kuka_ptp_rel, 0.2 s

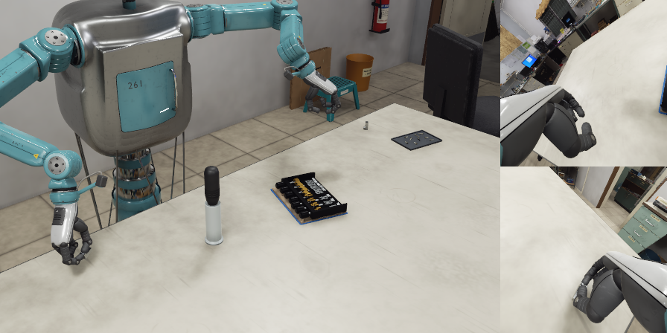R joints 64 72 -78 104 46 -65 113, 496 -420 31, 11 32 -94, 45 -86 -24, 0, tips 18 38 105, 19 57 107, 7 45 63. L joints 104 72 -103 118 50 -81 92, 502 397 161, 0 0 -100, -76 -64 0, 7, tips 18 -32 106, 18 -63 108, 7 -44 74. Torso joints 259. Base. Camera 1502 -806 823, -65 59 -48, 67 74 0

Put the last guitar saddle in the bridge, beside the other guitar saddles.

R: PTP_REL {A1 2.26, A2 1.86, A3 2.23, A4 2.91, A5 2.97, A6 -3.78, A7 -1.80}
L: PTP_REL {A1 -0.01, A2 -0.09, A3 0.00, A4 -0.07, A5 0.01, A6 -0.02, A7 0.01}
